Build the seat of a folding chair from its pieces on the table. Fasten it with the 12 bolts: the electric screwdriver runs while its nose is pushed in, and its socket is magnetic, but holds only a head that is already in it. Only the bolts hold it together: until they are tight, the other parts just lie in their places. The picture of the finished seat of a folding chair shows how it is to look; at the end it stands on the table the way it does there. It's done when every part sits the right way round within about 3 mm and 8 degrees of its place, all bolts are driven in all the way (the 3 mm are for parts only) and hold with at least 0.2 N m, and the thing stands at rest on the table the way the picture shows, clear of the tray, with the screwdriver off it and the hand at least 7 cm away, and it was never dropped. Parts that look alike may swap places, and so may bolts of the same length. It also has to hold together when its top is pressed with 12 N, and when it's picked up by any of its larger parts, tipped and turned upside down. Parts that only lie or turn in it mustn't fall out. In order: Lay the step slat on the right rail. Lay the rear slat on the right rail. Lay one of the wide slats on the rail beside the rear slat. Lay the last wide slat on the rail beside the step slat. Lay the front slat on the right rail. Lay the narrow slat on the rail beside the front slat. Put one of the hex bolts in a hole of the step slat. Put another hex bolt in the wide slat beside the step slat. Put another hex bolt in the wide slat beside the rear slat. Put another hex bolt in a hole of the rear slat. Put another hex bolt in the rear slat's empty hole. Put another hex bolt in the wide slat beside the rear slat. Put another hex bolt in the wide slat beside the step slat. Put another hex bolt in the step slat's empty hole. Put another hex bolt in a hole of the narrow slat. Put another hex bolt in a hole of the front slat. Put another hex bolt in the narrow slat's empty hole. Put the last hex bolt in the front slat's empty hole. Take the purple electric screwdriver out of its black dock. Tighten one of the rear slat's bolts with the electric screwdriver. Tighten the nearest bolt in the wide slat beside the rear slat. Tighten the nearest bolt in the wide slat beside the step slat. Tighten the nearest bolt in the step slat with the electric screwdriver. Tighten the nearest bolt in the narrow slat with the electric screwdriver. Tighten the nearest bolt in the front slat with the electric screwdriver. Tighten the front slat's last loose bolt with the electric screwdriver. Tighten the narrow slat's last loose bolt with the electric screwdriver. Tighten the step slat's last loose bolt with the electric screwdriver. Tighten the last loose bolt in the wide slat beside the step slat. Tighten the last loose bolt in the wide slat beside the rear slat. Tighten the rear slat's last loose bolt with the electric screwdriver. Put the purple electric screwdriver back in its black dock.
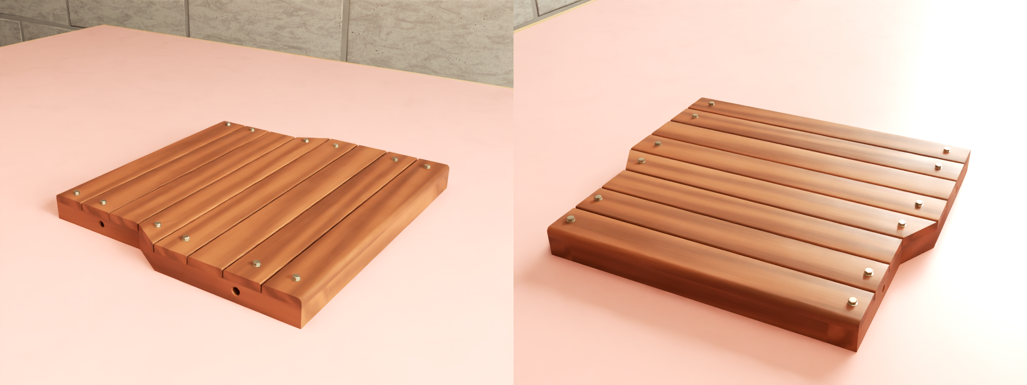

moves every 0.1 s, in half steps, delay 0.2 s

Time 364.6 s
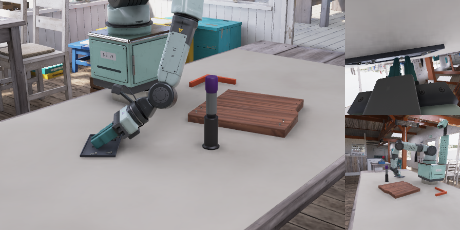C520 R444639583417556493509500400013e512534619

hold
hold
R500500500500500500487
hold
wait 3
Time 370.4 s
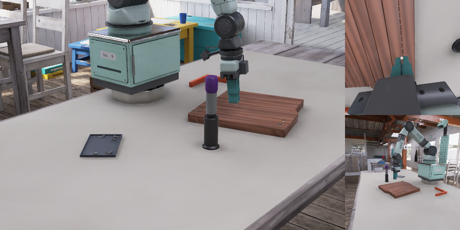C520 R549625624510599495462499408006e514491644

R607504504493508482500
R607506504491506485500
R600510503491506487500
R586514502493506486500
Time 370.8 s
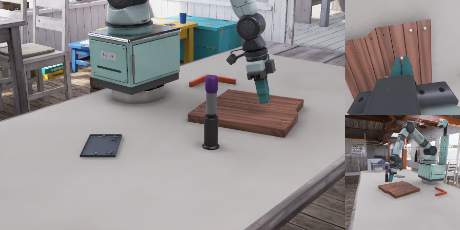C520 R572626625521597489456499410006e524496650

R566518503495504490500
R542518503498502494500
R520516503498502496500
R506510500
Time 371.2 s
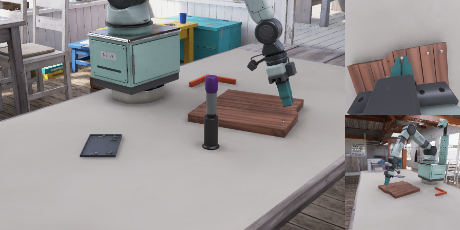C520 R589629626528595484453499412006e533503656

hold
hold
hold
hold
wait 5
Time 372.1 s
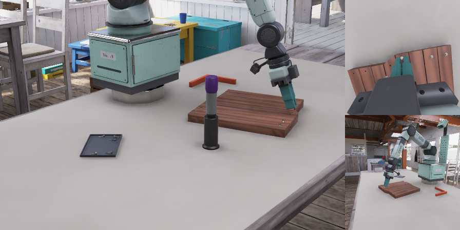C520 R591631626529594483452499412006e536506657

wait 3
R498502500
R496504502
R494506504
R494506504500498502500
R494506502
R494506504
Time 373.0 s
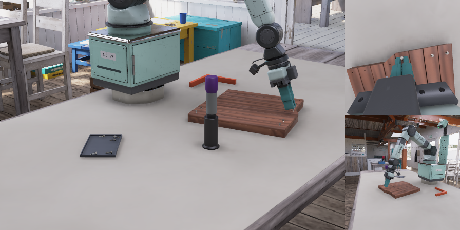C520 R590631627529594483453499412006e536506657

R494506504
R494504504
R494504502
hold
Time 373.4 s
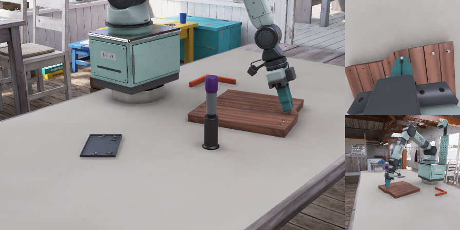C520 R588633628529594483453498412006e536507657

R500504500
hold
R500502502
R500502502
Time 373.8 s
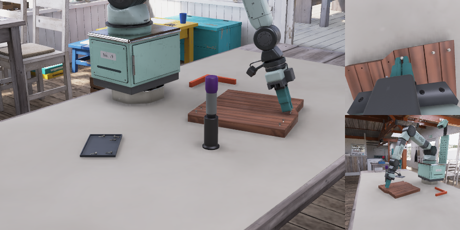C520 R588633628529594483453498412006e536507657

R500504500
R500504500
R500504500
R500500500
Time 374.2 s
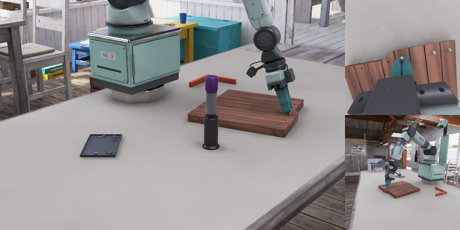C520 R588634628529594483453498412006e536507657

hold
hold
hold
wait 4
R498502500
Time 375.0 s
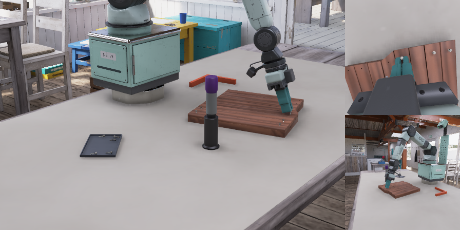C520 R588634628529594483453498412006e536507657

R498504500
R498504498
R496504498
hold
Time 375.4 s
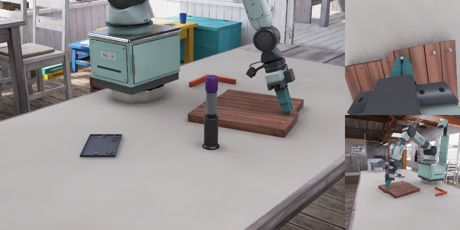C520 R588634628529594483453498412006e536507657

R498502498
hold
R500502500
hold
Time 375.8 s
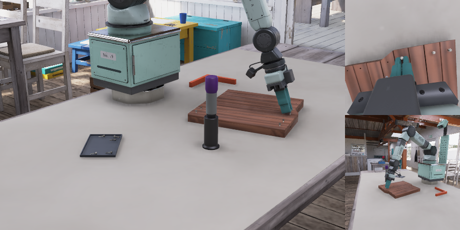C520 R588634628529594483453499412006e536508657

R500504500
hold
R500502500
hold
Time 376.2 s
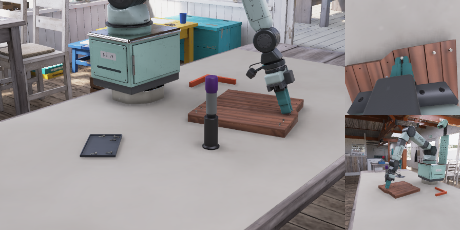C520 R588635628529594483453498412006e537508657

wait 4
R500502500500500500514
R500502500500500500507
hold
hold
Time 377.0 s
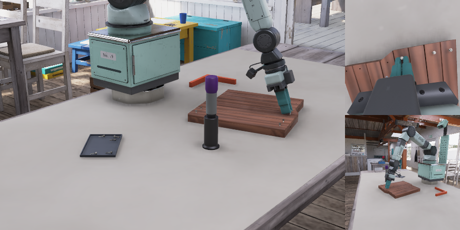C520 R588635628529594483453498412013e537508657

hold
R500498500
R500490500
R504480500
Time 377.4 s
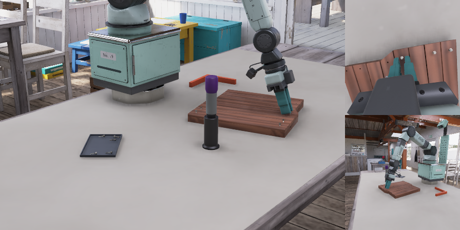C520 R588635628529594483453498412013e537508657

R508472497
R510474495
R508480493
R506488496
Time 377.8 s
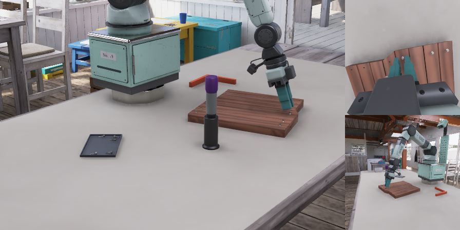C520 R589631628529594483453498412013e536505657

hold
hold
hold
hold
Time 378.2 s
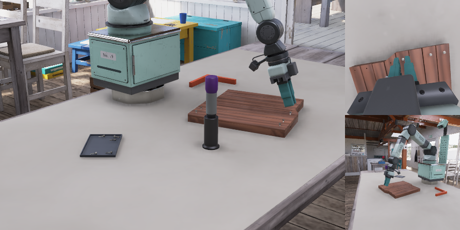C520 R590629627529594483453498412013e535504657

hold
hold
hold
hold
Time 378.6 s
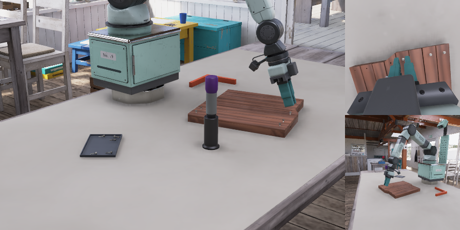C520 R590629627529594483453498412013e535504657

hold
hold
hold
hold
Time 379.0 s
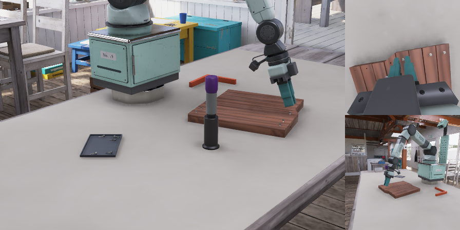C520 R590629627529594483453498412013e535504657

hold
hold
hold
hold
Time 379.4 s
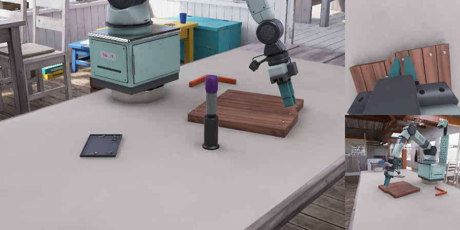C520 R590629627529594483453498412013e535504657

hold
hold
hold
hold
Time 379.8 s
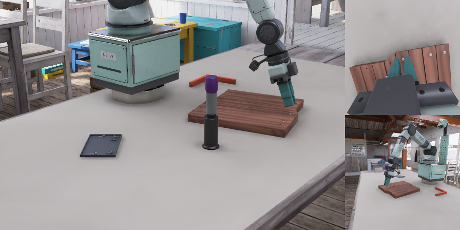C520 R590629627529594483453498412013e535504657

hold
hold
hold
hold
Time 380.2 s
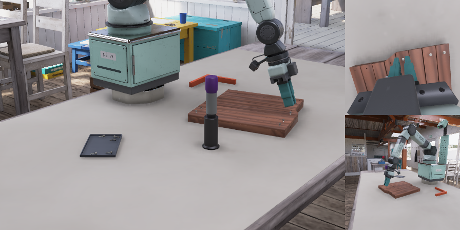C520 R590629627529594483453498412013e535504657

hold
hold
R496500500
R492496499
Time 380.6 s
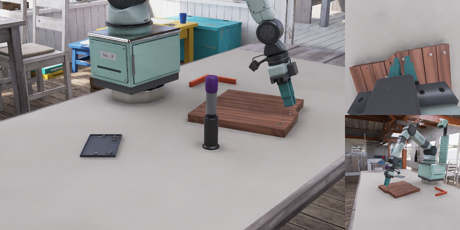C520 R590629627529594483453498412013e535504657

R477490494500498502500
R455486487
R430486479502496504500
R412488476502494506500
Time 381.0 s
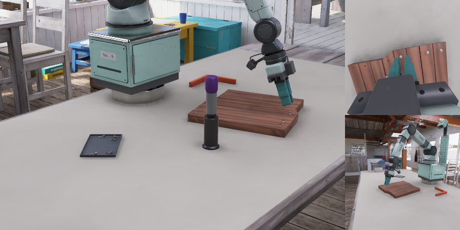C520 R586627626528595483454498411013e533503657

R400490473500494506500
R394492474500494506500
R398492475502494506500
R394494474503492508500
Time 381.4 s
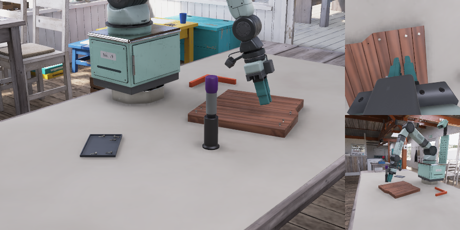C520 R570625621526595485457497410013e524496649

R392494474501492508500
R392496474501492508500
R392500474501492508500
R390502474501492508500
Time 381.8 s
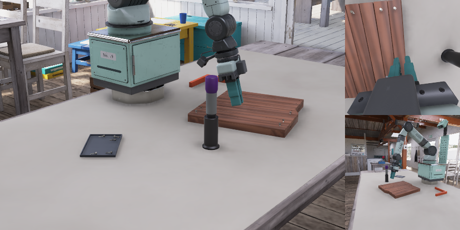C520 R547623616522597487462496408013e510491641

R392504474501492510500
R394506470501490510500
R397508465501490510500
R397510459501490510500
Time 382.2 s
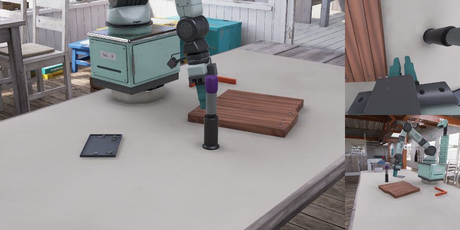C520 R521624609516598488469494405013e497488634

R400512455499490510500
R400510449499490510500
R404510445499490510500
R408510443499490510500
